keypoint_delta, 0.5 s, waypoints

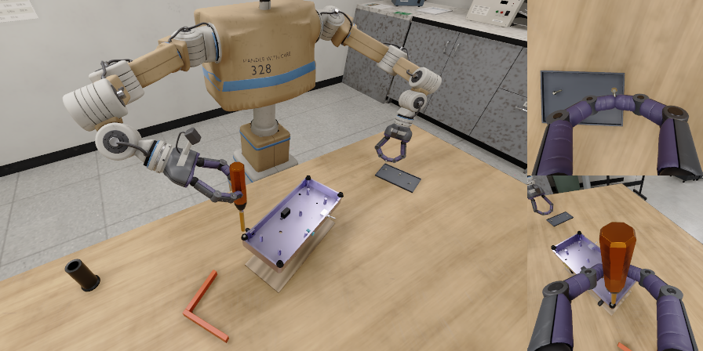R -63 391 391, 86 50 -1, 0 -1 -100, 22, tips 0 -19 145, 0 19 146. L 467 654 787, -21 94 -28, -79 1 61, 0, tips 0 6 129, 0 -5 130. Base. Camera 717, -1 68 74, 100 2 0

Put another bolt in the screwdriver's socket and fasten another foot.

R500499500500500486500500515t500526487i500461478 L488523504450407391461407392t500498499i500505497 B500500500
